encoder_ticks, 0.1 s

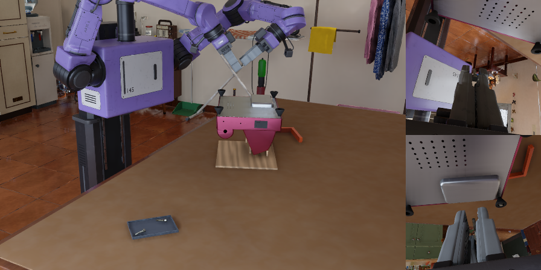R joints 161 -4 57 97 -18 -44 37, 424 165 309, 41 41 -82, -71 71 0, 14. L joints 142 38 40 81 43 -130 -61, 443 185 330, -53 -53 -66, 70 -71 0, 6. Torso joints 643. Base. Camera 1325 -1069 587, -61 72 -33, 76 65 1
3885,2002,2700,3148,1841,1552,2469,14,3658,2475,2500,2965,2532,572,1359,6,643,0,0,2048

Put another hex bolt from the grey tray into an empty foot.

3897,2064,2720,3223,1784,1555,2517,14,3659,2469,2498,2949,2539,562,1374,0,643,0,0,2048
